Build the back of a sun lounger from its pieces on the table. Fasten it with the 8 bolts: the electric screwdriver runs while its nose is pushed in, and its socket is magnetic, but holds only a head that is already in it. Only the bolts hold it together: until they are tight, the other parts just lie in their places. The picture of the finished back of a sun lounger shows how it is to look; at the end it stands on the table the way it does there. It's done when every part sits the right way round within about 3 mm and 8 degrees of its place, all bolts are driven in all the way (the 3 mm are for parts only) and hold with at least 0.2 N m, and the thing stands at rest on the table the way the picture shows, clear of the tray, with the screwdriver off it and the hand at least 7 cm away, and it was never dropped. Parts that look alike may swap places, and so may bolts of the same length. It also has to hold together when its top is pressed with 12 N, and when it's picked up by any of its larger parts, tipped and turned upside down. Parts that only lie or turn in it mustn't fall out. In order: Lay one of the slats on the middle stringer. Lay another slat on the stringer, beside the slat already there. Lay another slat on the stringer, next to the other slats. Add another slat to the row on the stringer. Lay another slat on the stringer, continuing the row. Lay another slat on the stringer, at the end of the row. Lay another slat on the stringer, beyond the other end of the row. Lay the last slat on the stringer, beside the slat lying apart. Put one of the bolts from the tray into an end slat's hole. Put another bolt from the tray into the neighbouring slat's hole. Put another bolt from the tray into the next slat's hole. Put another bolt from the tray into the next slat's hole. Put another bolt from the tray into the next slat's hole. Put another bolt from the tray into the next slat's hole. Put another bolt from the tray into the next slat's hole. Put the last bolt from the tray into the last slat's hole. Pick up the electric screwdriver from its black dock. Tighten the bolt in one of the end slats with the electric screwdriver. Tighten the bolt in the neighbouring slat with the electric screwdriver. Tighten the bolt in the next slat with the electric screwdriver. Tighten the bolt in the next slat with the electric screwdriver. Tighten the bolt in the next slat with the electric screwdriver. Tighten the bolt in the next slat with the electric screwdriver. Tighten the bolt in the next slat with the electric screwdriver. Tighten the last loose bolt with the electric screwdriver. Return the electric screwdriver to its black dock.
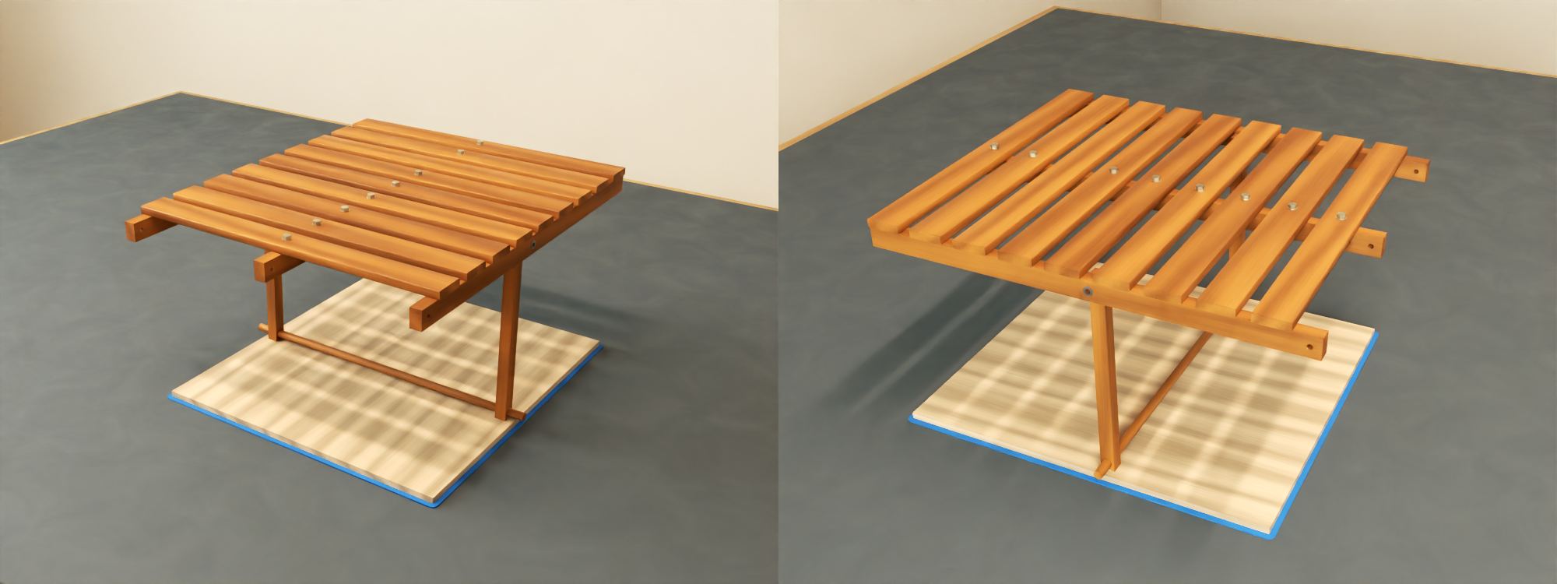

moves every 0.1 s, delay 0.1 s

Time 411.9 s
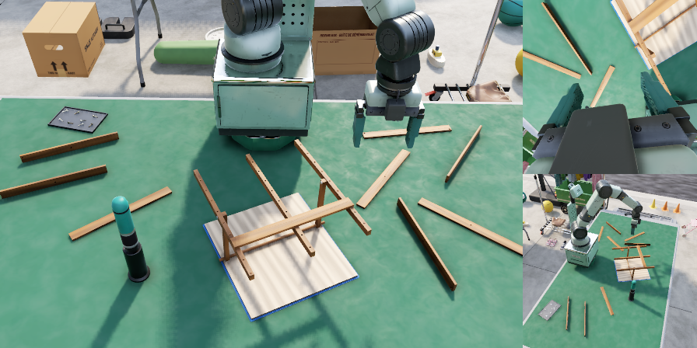C543 R560658443500600500400500503094e521554499

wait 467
R502500499
R505501497
R509505495500499500500
R514512493500497500500
R518520491500496500500
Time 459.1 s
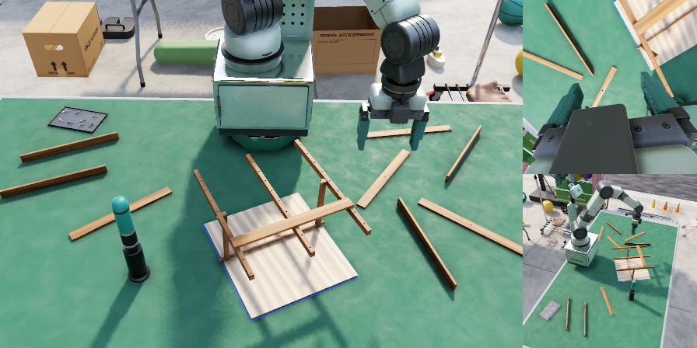C543 R563660441500600500400500501094e524557496

R521529488500495500500
R523536487500494500460
R524541487500494500460
R525544488500494500460
R526543488499494499500
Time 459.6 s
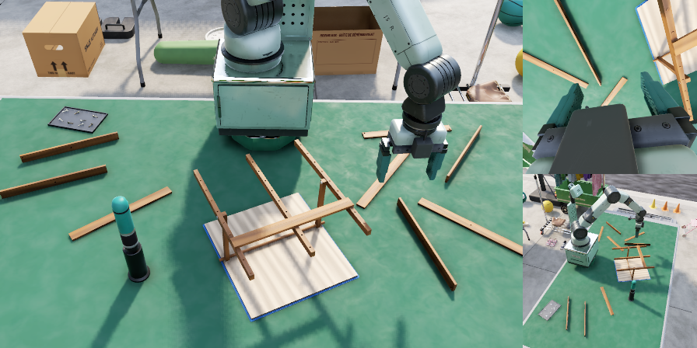C543 R574677435500600500400500492094e532567487

R526542488499494499500
R526544489500494500500
R523545491500494500500
R521545492499494500460
R518541493499495499471
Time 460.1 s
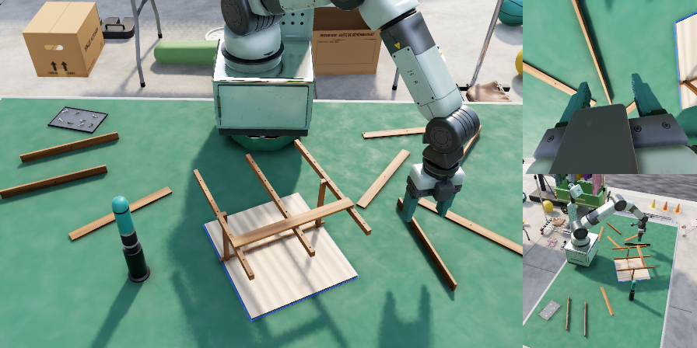C543 R587700430500600500402500481059e544588477

R515535495500496499500
R511525495500497499500
R508517497499498500500
R504510498499499500500
R501504499
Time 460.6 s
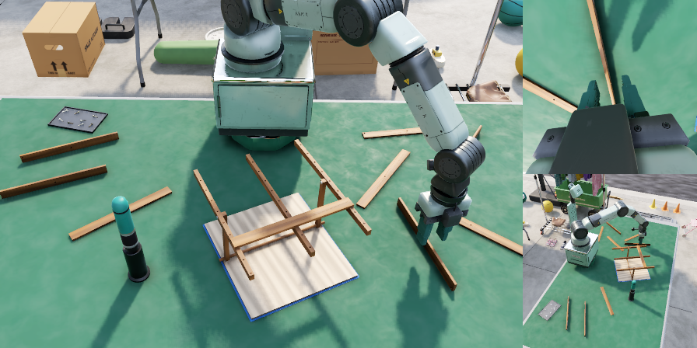C543 R594715428500600500403500476038e550604473

hold
hold
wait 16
R500501500
R500503500
R499507501
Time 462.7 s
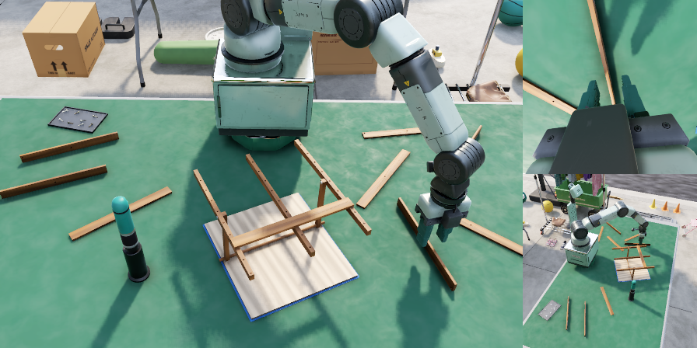C543 R593716427500600500403500475038e550605473

R498512501
R497514500
R496513499
R494509498
R493505497
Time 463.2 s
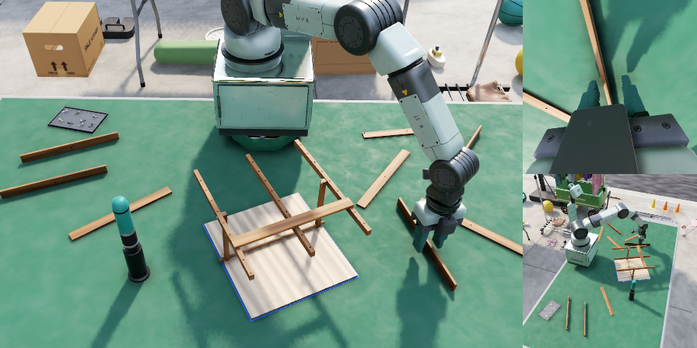C543 R592721428500600500403500475038e550608472

R493502497
R493501498
R495500499500499500500
R497500499
R500501500
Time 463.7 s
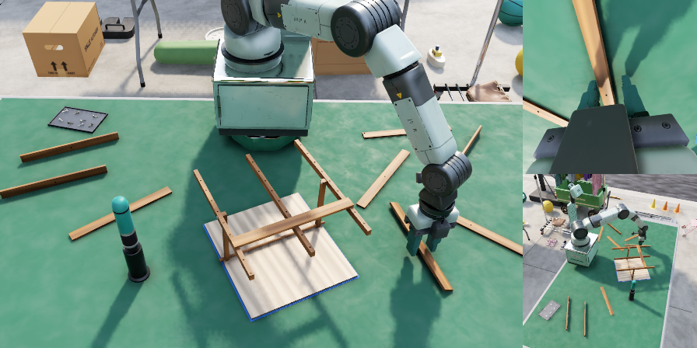C543 R589722426500600500403500475038e548608471

R502502501
R504502502
R505503501
R504504501
R502505501
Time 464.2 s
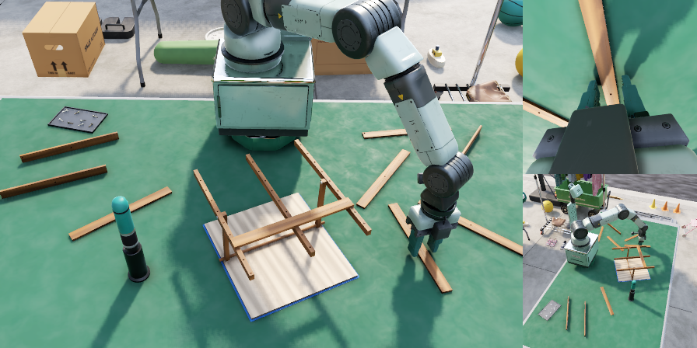C543 R590724427500600500403500475038e549610471

R501505500
R500504500
R500502500
hold
R500500499500500500462
hold
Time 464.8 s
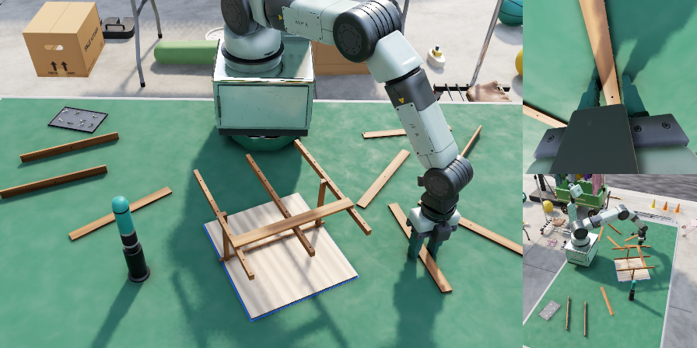C543 R591725427500600500403500475038e550611471

R500500500
hold
hold
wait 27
R500497500
R499494501500501500500
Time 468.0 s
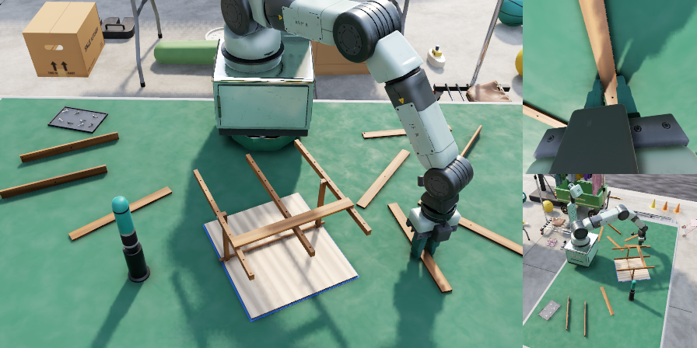C543 R591725427500600500403500475023e550611471

R499486501500502500500
R498478501500504500500
R496467499501507499500
R491458499501511499500
R487452498501514499500
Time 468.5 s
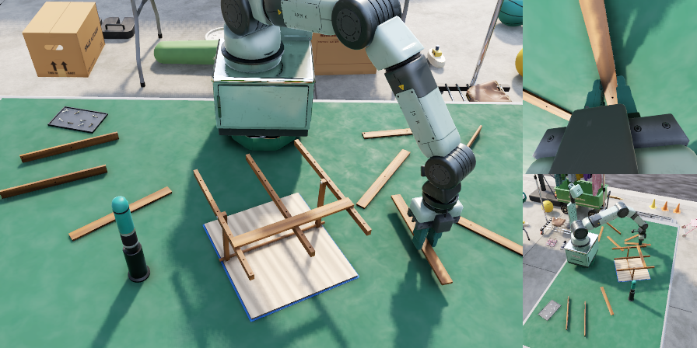C543 R590716427501600500402501480023e548603472

R484451499500516498500
R479452499500517498500
R476455499500518498500
R472461499501518498500
R467464499500518498500
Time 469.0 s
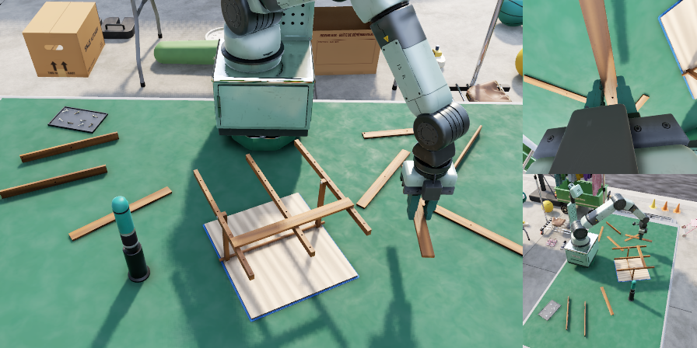C543 R580691426504600499401504509023e539582478

R462466498500518499500
R459465497500518499500
R457469497500518498500
R457473497499518498500
R455479498499518499500
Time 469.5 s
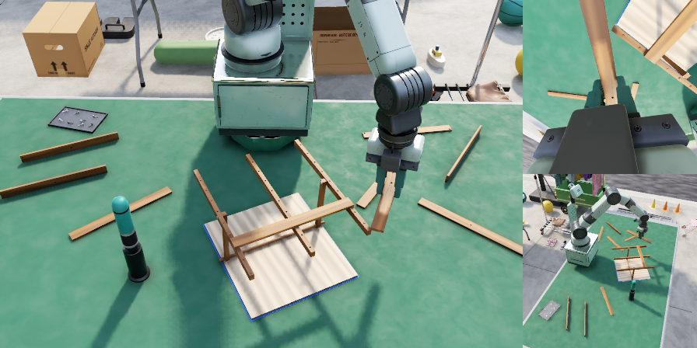C543 R558672425508600496411509544023e523563487

R454483498499518499500
R451489497499519499500
R451495496499518499500
R449502496499518499500
R450509497498518499500
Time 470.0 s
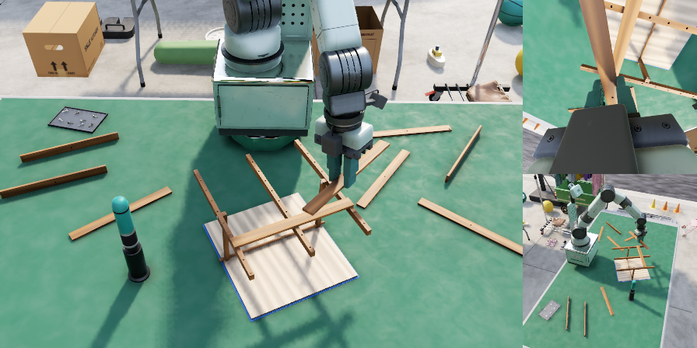C543 R535666423508599492428512569023e515557491

R452516496498518499500
R459521496499516499500
R465524496499514499500
R471525496499512499500
R480522497499508500500
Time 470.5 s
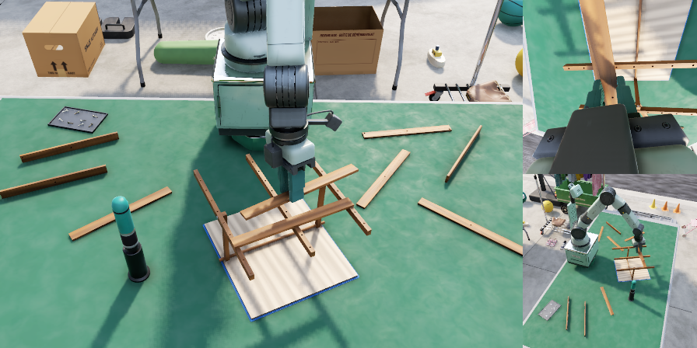C543 R512674421507599487453515587023e507558487

R488517498
R495509499499501500500
hold
R500500500
hold
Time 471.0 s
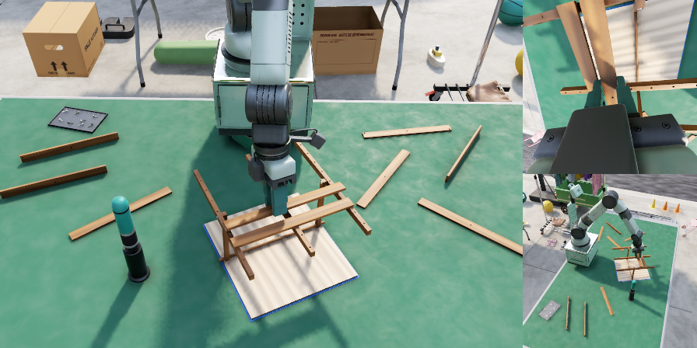C543 R506681420507599485459516590023e505562482

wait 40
R500502500501500500500
R500503500
R499504499501500501500
R499504499
R500505500
R500504501
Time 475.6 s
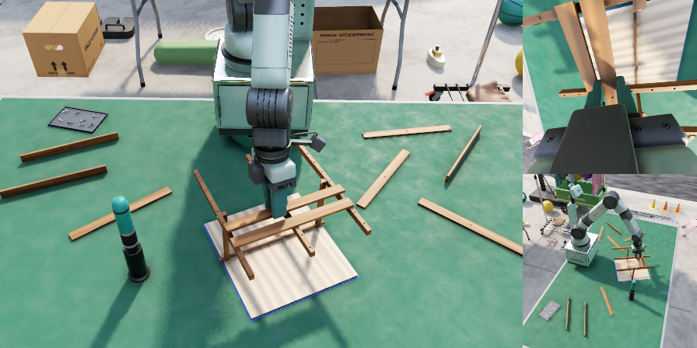C543 R506683420506599486459515590023e505563481

R500503501
R501502500501500500514
R501501500501500500507
R500500500500500500500
hold
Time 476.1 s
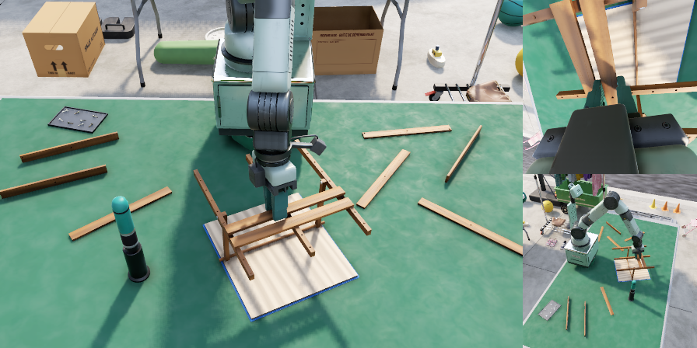C543 R506684420506599487459514590030e506564480

hold
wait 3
R500500499
hold
R501500499
R501500498
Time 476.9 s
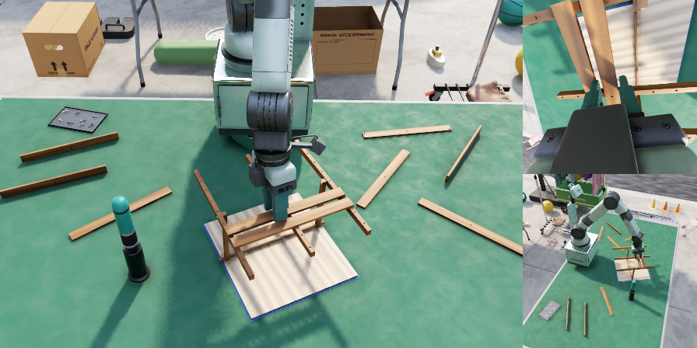C543 R506684420506599487459514590030e505564480

R501500498
R501500498
R501500498
R500499498
R500499498
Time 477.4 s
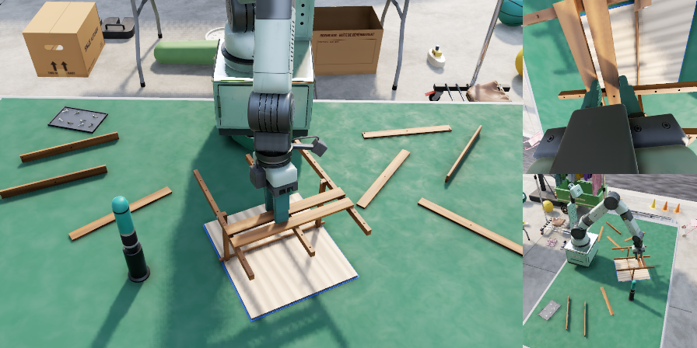C543 R507684419506599487459514590030e506564480

R500499499
R500500500
hold
hold
hold
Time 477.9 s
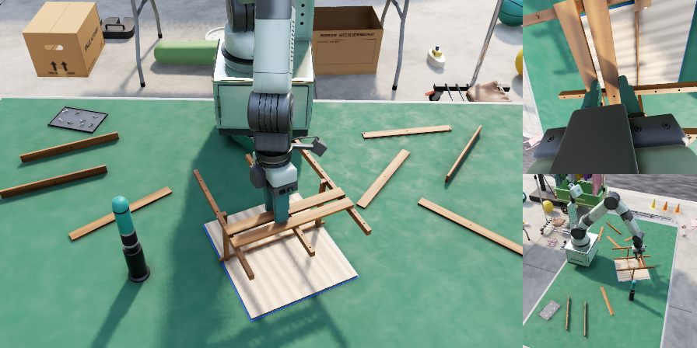C543 R507684419506599487459514590030e506564480

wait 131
R500499500
R500496500
R501492501
R505485504500499500500
R510478507501498500500
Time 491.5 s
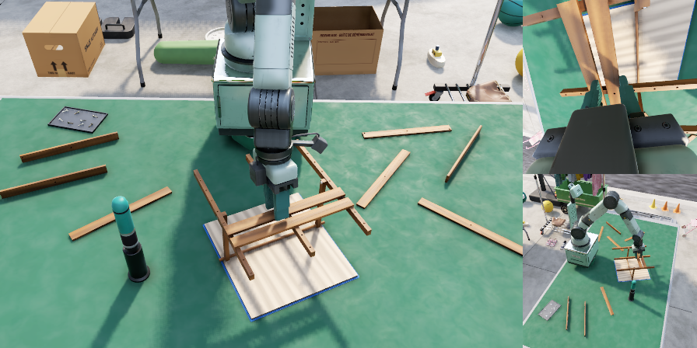C543 R507681420506599487459514590030e506562482

R519474512501497500500
R526476518501496501508
R534484525501494501500
R540493530502494501500
R543501533502493501500
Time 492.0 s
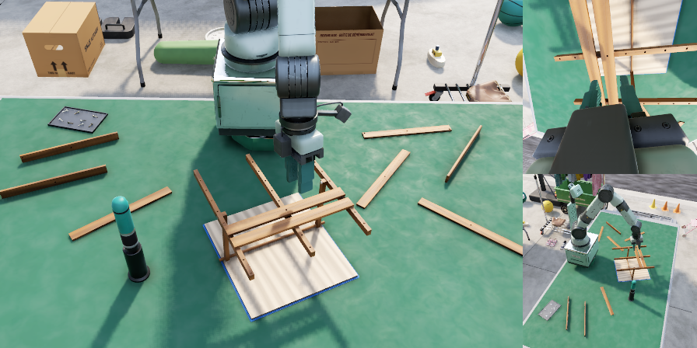C543 R522671430506599489451512586038e513555494

R543507534502493501500
R541512533502493501500
R541515533502493501500
R540518534502493501500
R539521536502493501500
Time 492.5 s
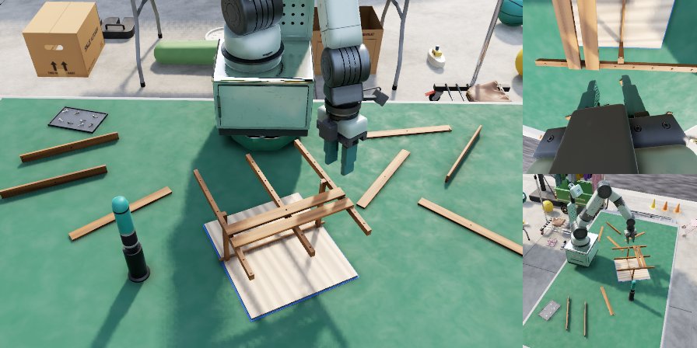C543 R542676446505600493441509580038e521554499

R538523537502493501500
R536524536502493501500
R535527535502493501500
R533528533501493501500
R531531532501493501500
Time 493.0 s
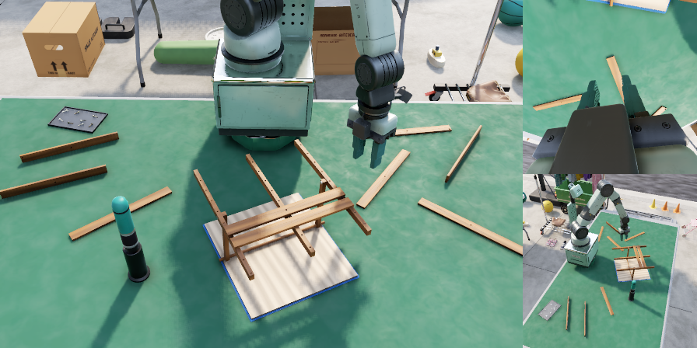C543 R561689465503600496431505572038e535559501

R528534530502493501500
R525538528502493501500
R522541526501494501500
R518540520501495501500
R514535514501496500500
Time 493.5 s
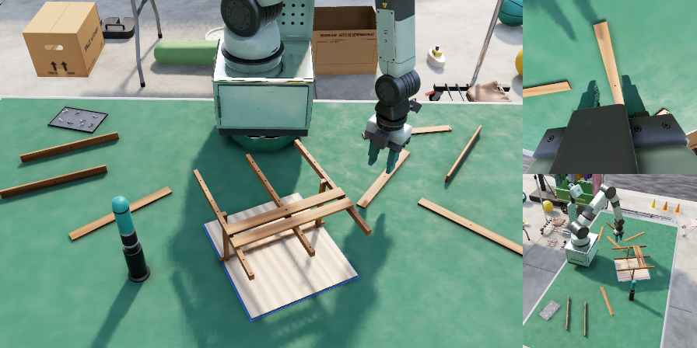C543 R575709480501600499423501564038e553572502

R509526509500497500500
R505517506500498500500
R502508502
hold
R500500500
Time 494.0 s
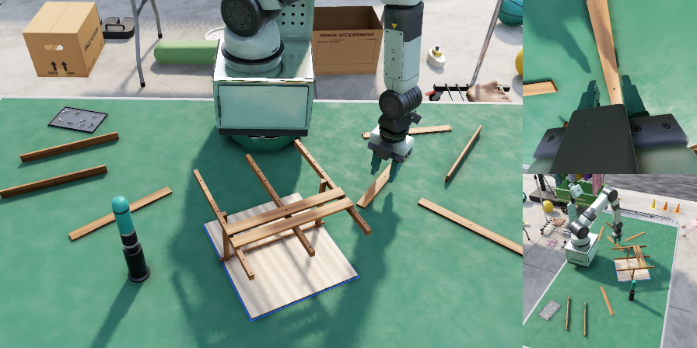C543 R578719484500600500421500561038e560582500

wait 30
R500501500
R500503501
R500506501
R500508501
R499509501
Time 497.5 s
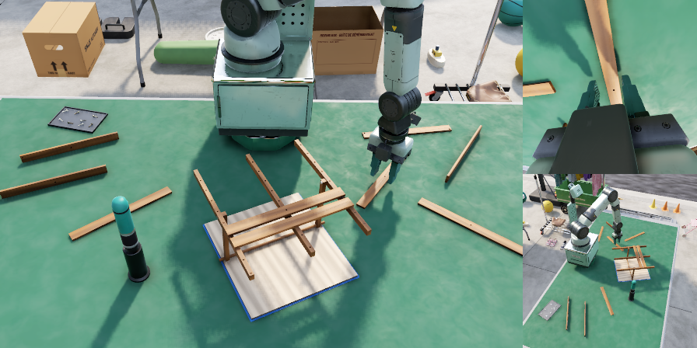C543 R578721484500600500421500561038e561583500

R498510501
R498509501
R499507501
R500505501
R500503500
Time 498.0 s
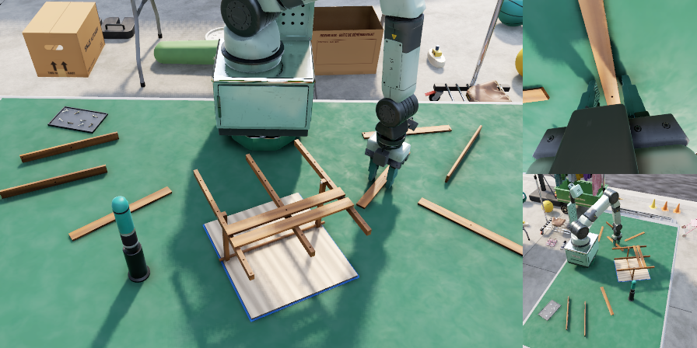C543 R577725485500600500421500561038e562587498

hold
hold
R500500499500500500462
hold
R500500500
hold
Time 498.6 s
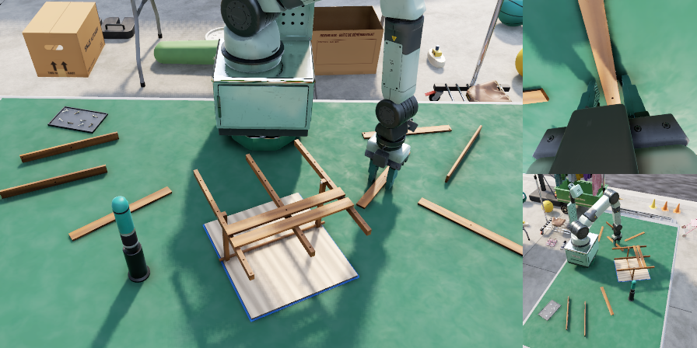C543 R577726484500600500421500561034e562588498

hold
hold
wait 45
Re497500495
hold
Re495500493
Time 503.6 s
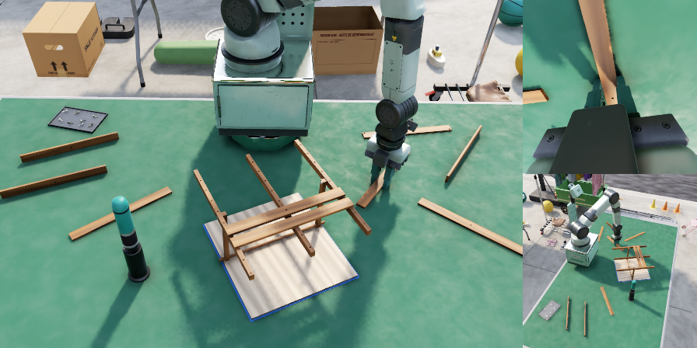C543 R577726485500600500421500561023e562588497

hold
Re495500493
R500499500
R500496499500499500500
R501490500500498500500
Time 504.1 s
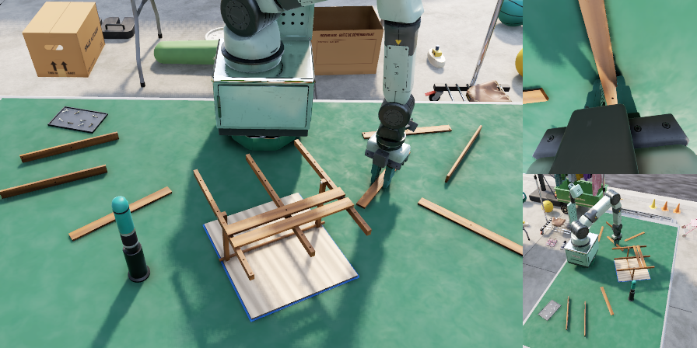C543 R577726485500600500421500561023e560588494

R502480501500495500500
R501471501500492500500e483476502
R500462500500487500500
R500458499500484500500
R499456499500482501500
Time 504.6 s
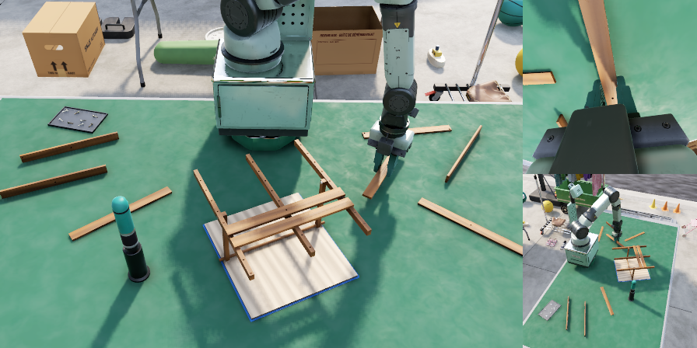C543 R578711485501600499412501548023e550574496

R497458498500482501500
R497460498500481501500
R499462498499481502500
R500464498497483503500
R500465497494484504500
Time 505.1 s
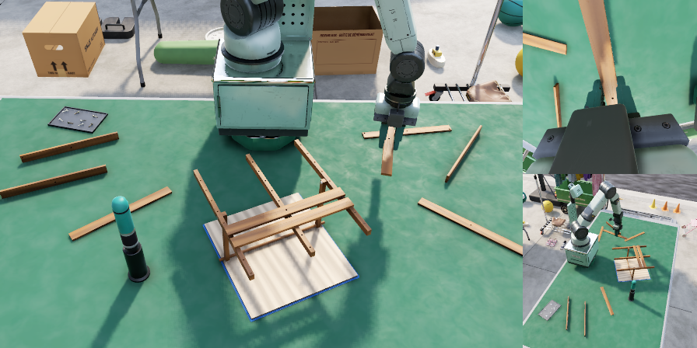C543 R577690484499600498401499516023e537561500

R500468498492485506500
R501469499490486506500
R501469499488487506500
R500471499487488506500
R500470498486489506500
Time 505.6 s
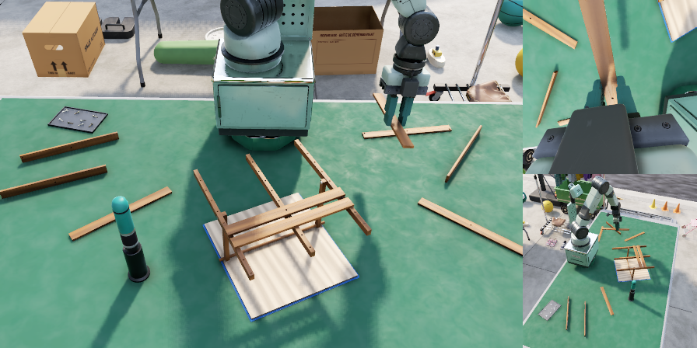C543 R577673483492598480401490491023e533552514

R500470499485491505500
R499469498484494505500
R498468498483497505500
R498465497482500504500
R498464496482502503500e491494511
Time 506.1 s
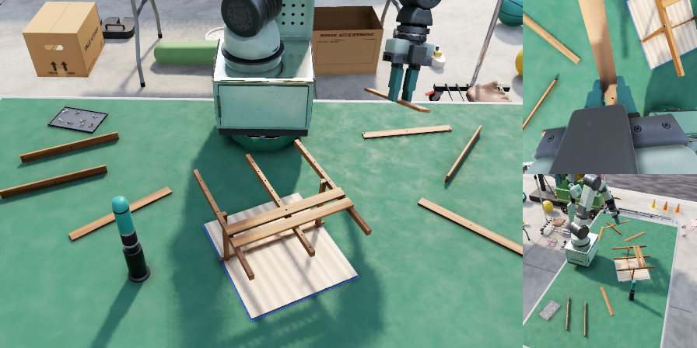C543 R577659482488588455404478484023e529548525

R498464495482504503500e492496503
R497463495482505503500
R496463495482506503500e497499502
R495465494483506502500
R495469492485506501500e498499498
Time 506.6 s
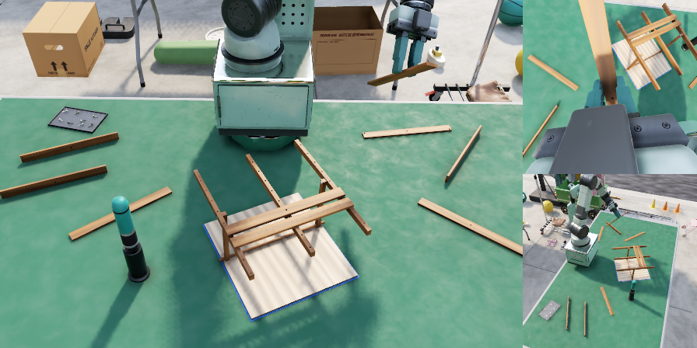C543 R575639480480569430404471498023e526546528

R496474493489504501500
R497480494493503501500
R498486497496502501500
R499493499
hold
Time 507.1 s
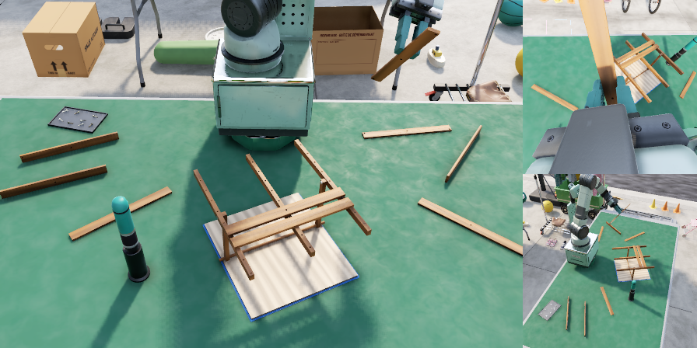C543 R573626477474555421405470511023e524545529

hold
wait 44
R499500499
R497502498500500499500
R493505496501501498500
R487509492502502495500
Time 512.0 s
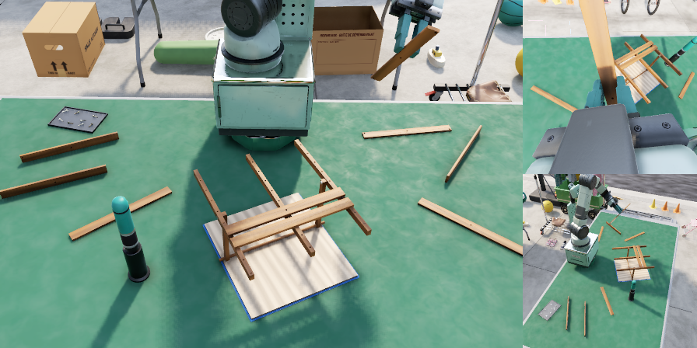C543 R572627476474555421405471511023e523545529

R480513487503504493500
R476516483505505490500
R473519480506507487500
R473521479506508485500
R474521479506509486500
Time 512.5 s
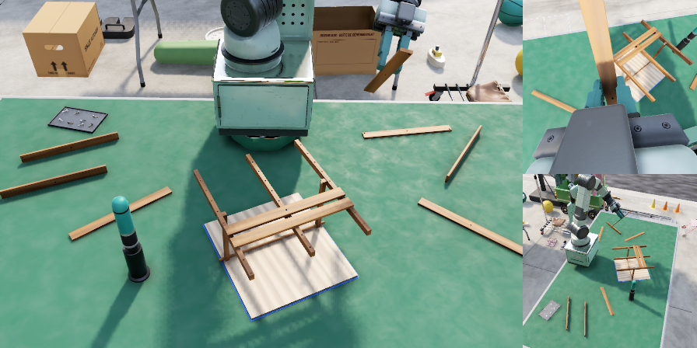C543 R562634469477564427403484517023e517543529

R473520479507510486500
R471519480507510486500
R470520480507510486500
R471521481507510487500
R471521480507511487500
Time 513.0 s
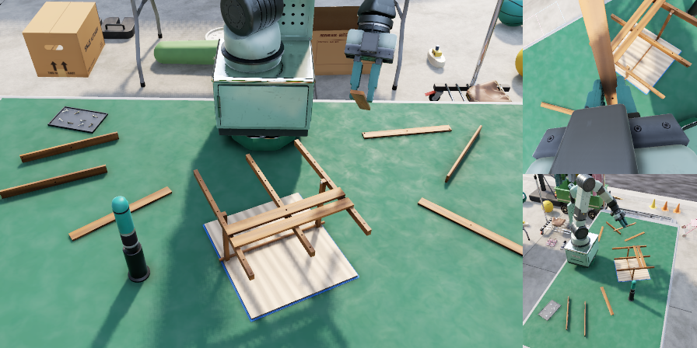C543 R548644458483577439406505533023e510542527

R473519480507511487500
R472519480508512488500
R472519481508512488500
R472520480508512489500
R472520480508512489500
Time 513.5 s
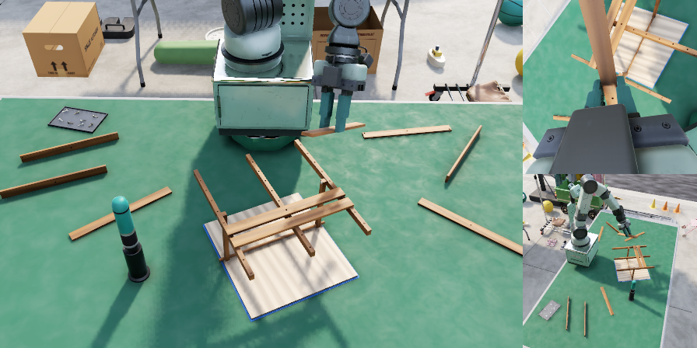C543 R533655448490588454418519554023e508543520

R472519481508512490500
R471518480509513490500
R472519481509513491500
R473521482509513491500
R472523484509513492500
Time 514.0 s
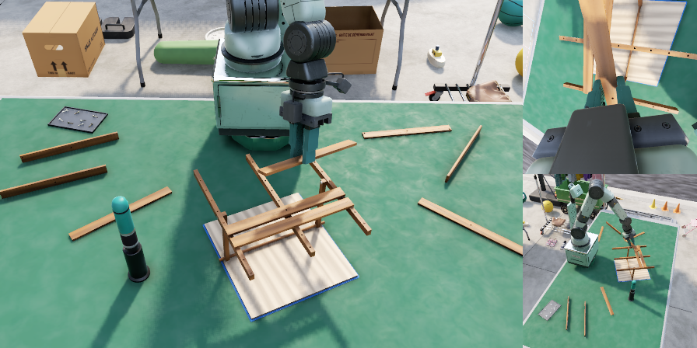C543 R518665437498595469437523574023e501547504

R472523485509512492500e469518469
R475523487507511494500
R479522489506509495500
R488517492504505497500
R492513495502503498500
